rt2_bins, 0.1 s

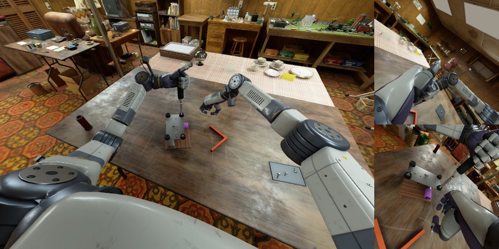R 630 107 155, 0 0 -100, -8 100 0, 7, tips 17 32 106, 18 63 108, 7 44 74, -10 40 66, -21 39 59. L 601 201 338, -26 -96 -3, -96 26 -4, 0, tips 65 -95 79, 22 -35 62, 5 -31 63, -11 -29 62, -28 -40 72. Base. Head 22 49. Camera 122 29 653, 60 24 -76, 37 -93 0

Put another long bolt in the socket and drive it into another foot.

0 128 128 128 128 128 128 237 128 128 128 128 128 128 128 128 128 128 128 128 128 128 128 128 128 127 128 128 128 255 128 128 128 128 128 128 128 128 128 128 128 128 128 128 128 128 128 128 128 128
